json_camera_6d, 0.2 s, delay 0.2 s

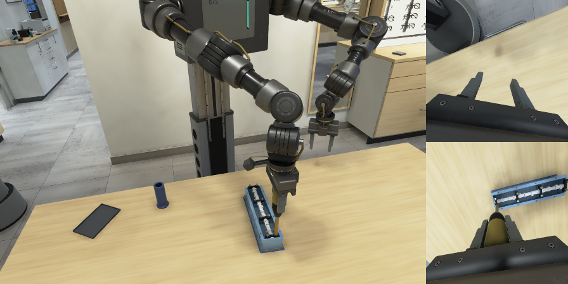R 186 173 780, 6 86 51, -10 -50 86, 34. L 449 22 1147, 7 86 50, 92 14 -37, 60. Base. Camera 744, -7 -86 -51
{"right": {"position": [0.186, 0.173, 0.780], "rotation": [-0.992, 0.108, -0.058, -0.105, -0.500, 0.859], "gripper": 0.034}, "left": {"position": [0.449, 0.022, 1.147], "rotation": [0.386, -0.488, 0.783, 0.920, 0.141, -0.366], "gripper": 0.060}, "base": [0.000, 0.000, 0.000]}

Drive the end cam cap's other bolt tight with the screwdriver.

{"right": {"position": [0.185, 0.177, 0.781], "rotation": [-0.992, 0.109, -0.058, -0.105, -0.500, 0.860], "gripper": 0.025}, "left": {"position": [0.449, 0.022, 1.146], "rotation": [0.386, -0.489, 0.782, 0.920, 0.141, -0.366], "gripper": 0.060}, "base": [0.000, 0.000, 0.000]}
